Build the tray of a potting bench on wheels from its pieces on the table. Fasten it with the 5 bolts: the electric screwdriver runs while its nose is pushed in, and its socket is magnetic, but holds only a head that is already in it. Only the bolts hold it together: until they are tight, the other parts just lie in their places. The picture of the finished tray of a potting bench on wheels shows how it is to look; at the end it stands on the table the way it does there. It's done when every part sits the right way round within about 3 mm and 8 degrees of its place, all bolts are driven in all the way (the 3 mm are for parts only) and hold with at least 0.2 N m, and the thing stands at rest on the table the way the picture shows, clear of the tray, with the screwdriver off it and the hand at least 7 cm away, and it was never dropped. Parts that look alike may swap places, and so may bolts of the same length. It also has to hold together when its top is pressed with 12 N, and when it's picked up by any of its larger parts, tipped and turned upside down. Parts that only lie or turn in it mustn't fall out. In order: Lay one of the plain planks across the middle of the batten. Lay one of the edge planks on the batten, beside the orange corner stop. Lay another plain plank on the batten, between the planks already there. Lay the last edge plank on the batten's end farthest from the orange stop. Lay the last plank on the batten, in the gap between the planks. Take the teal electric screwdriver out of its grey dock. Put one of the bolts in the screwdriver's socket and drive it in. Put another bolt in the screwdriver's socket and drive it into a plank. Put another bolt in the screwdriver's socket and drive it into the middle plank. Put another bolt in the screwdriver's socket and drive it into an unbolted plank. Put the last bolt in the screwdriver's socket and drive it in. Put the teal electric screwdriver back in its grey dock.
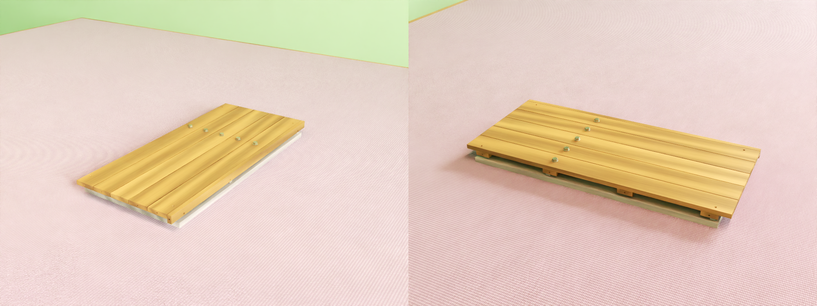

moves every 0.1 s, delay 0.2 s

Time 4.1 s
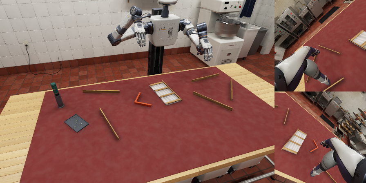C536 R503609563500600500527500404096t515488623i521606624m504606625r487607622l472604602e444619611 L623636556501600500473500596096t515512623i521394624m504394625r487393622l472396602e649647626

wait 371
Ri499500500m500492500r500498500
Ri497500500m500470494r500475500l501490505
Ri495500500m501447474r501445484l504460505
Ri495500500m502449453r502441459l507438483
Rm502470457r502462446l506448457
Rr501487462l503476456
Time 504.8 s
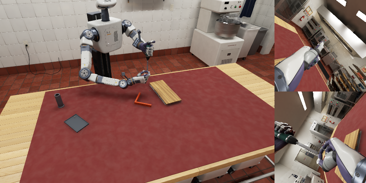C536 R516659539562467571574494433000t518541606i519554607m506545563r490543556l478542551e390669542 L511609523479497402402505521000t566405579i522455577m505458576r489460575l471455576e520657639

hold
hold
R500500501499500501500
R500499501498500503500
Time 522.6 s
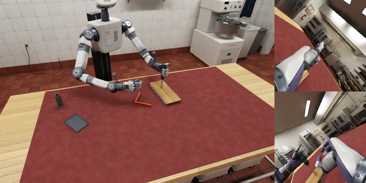C536 R501666513585501552549467420006t518532607i518562607m506543574r490540566l479539560e376669542 L542653523479497402402506521000t566405579i522455577m505458576r489460575l471455576e513674653

L502507501
hold
L501507501
hold
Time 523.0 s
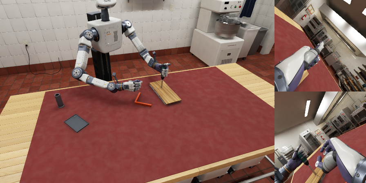C536 R501666513585501552549467420006t518532607i518562607m506543574r490540566l479539560e376669542 L542653523479497402402506521000t566405579i522455577m505458576r489460575l471455576e513674654

hold
L502507500
hold
L501507500
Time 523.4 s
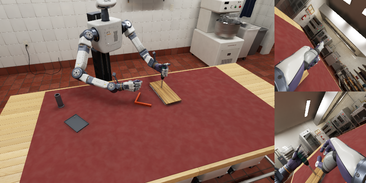C536 R501666513585501552549467420006t518532607i518562607m506543574r490540566l479539560e376669542 L542654523479497402402506521000t566405579i522455577m505458576r489460575l471455576e513675654

L501507500
hold
hold
L502507500
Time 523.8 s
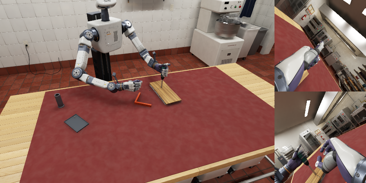C536 R501666513585501552549467420006t518532607i518562607m506543574r490540566l479539560e376669542 L542654523479497402402506521000t566405579i522455577m505458576r489460575l471455576e513675654

hold
hold
hold
hold
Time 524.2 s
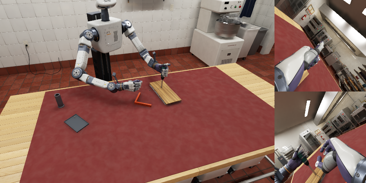C536 R501666513585501552549467420006t518532607i518562607m506543574r490540566l479539560e376669542 L542654523479497402402506521000t566405579i522455577m505458576r489460575l471455576e513675653

L501507501
hold
Lr500500496
L502505501
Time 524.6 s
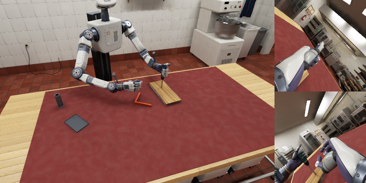C536 R501666513585501552549467420006t518532607i518562607m506543574r490540566l479539560e376669542 L542654523479497402402506521000t566406579i522455577m505458576r489460575l471455576e512675653

L502503501
L502500500
L501499500
hold
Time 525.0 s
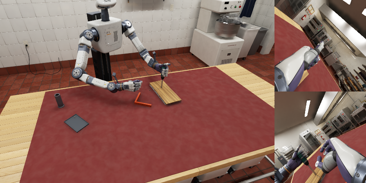C536 R501666513585501552549467420006t518532607i518562607m506543574r490540566l479539560e376669542 L542653523479497402402506521000t566406579i522455577m505458576r489460575l471455576e513675654

L500501501
hold
hold
hold
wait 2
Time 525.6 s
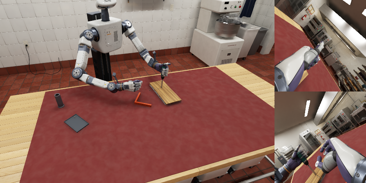C536 R502666513585501552550467420006t518532607i518562607m506543574r490540566l479539560e376669542 L542653524479496402402505521000t566406579i522455577m505458576r489461575l471455576e513675654

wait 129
L502501500
L506499500501500503500
L513499499501500507500
L520499497502500512500
L525501495503500515500
L527503495504500516500
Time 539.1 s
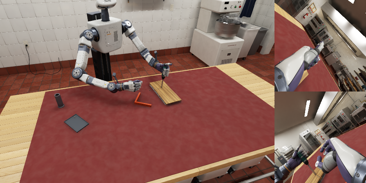C536 R502666513585501552550467420006t518532607i518562607m506543574r490540566l479539560e376669542 L546653523479496402402499521000t566406579i522455577m505458576r489461575l471455576e515673654

L527504495504500516500
L524505495504500515500
L521505496504500513500
L516504497503500510500
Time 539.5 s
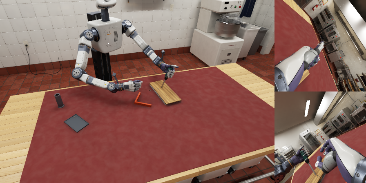C536 R502666513585501552549467420006t518532607i518562607m506543574r490540566l479539560e376669542 L556654521480495402405477520000t566405579i522455577m505458576r489461575l471455576e522665652

L511502498502500507500
L505500500
L502497500
L500495501501500500500
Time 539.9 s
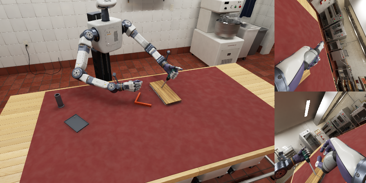C536 R502666513585501552550467420006t518532607i518562607m506543574r490540566l479539560e376669542 L562656520481496402409464519000t566405579i522455577m505458576r489461575l471455576e527658650

L500492500
L500490501
L500488500
L500485500
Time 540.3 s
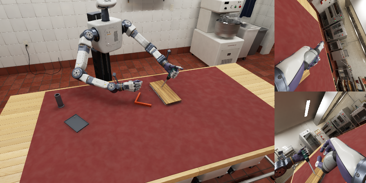C536 R502666513585501552550467420006t518532607i518562607m506543574r490540566l479539560e376669542 L562654520481496402409464519000t566405579i522455577m505458576r489461575l471455576e528657650

L498482500500500499500
L495478500500500496500
L491476501499500493500
L487473501498500490500
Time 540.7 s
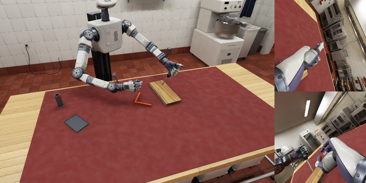C536 R502666513585501552550467420006t518532607i518562607m506543574r490540566l479539560e376669542 L562648520481496402408465519000t566405579i522455577m505458576r489461575l471455576e529655650

L482473502498500487500
L480472503497501484500
L479473504497500483500e498505503
L479473505497500484500
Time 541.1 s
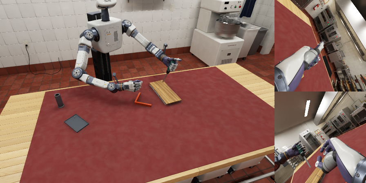C536 R502666513585501552550467420006t518532607i518562607m506543574r490540566l479539560e376669542 L556638521481496402404479520000t566405579i522455577m505458576r489461575l471455576e529656651

L479474506497500486500
L480476505498500489500
L482479504499500492500
L485483503499500495500
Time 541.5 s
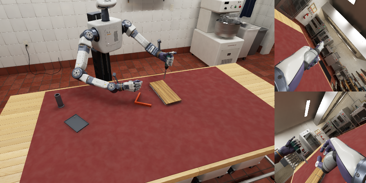C536 R502666513585501552550467420006t518532607i518562607m506543574r490540566l479539560e376669542 L548628523480496402402501520000t566405579i522455577m505458576r489461575l471455576e528658652

L489487502
L494493501
hold
hold
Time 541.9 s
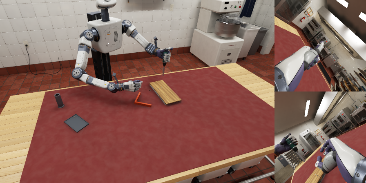C536 R502666513585501552550467420006t518532607i518562607m506543574r490540566l479539560e376669542 L543622524480495402402506520000t566405579i522455577m505458576r489461575l471455576e527658651

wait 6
L499499501
hold
R496500499t500505500i501495501
R491501496499502501500
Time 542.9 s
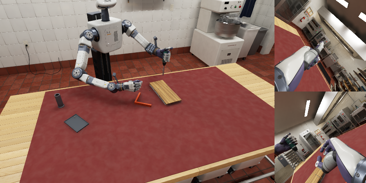C536 R502666513585501552550467420006t518532607i518562607m506543574r490540566l479539560e376669542 L543622524480495402402506520000t566405579i522455577m505458576r489461575l471455576e528658651

R483502492498504502500i501495500
R475502488497506504500i500494500
R468504484497508506500i500494500
R462505482496511508500t499496500
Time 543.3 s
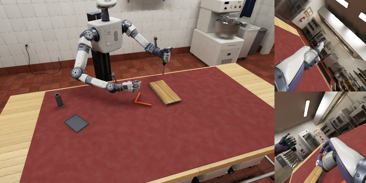C536 R500667512586502551549467419000t518536607i519558608m506543574r490540566l479539560e373669543 L543622524480495402402506520000t566405579i522455577m505458576r489461575l471455576e528658651

R457507482496514510500t500500499i501497498l500500499
R453507482495517513500t500504498i501496497m500500497r500500497l500500497
R452506482495519515500t501506497i501496497l501500497
R453505481496520516500t500505498m500500497r500500497
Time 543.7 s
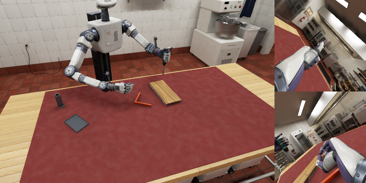C536 R487669505591512539541467415000t517535607i519552609m506543574r490540566l479539560e359666544 L543622524479495402402506520000t566405579i522455577m505458576r489461575l471455576e528658651

R455505481497522517500i500497499m500500497r500500497l501501498
R458505480498523518500t500504499m500500497r500500497l501500498e471480506
R460506481500523519500m500500497r500500497l500500498
R462505481501523519500t501505498i501496498m500500497r500500497l500500498
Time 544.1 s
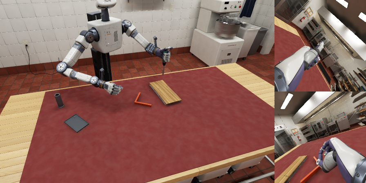C536 R466672496593536510522469407000t517539605i520550606m507543570r490540562l479539556e343660550 L543621524479495402402506520000t566405579i522455577m505458576r489461575l471455576e528658651

R462507481503524520500m500500497l500500498
R463506481504524519500m500500497r500501498l500501498
R463506481506524519500m500500497r500501498l500501498
R463506480507524518500m500501498
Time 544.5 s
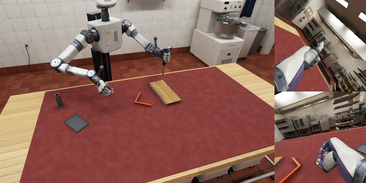C536 R450675488580558483499473404000t517539606i520550607m507543566r490540559l479540553e335650549 L543622524479495402402506520000t566405579i522455577m505458576r489461575l471455576e528658651

R462505479509525518500r499501499l500501499
R461505479510525517500m500501499l500501499
R461505479512524517500r499501499
R462506478513524515500r500502499e518503488
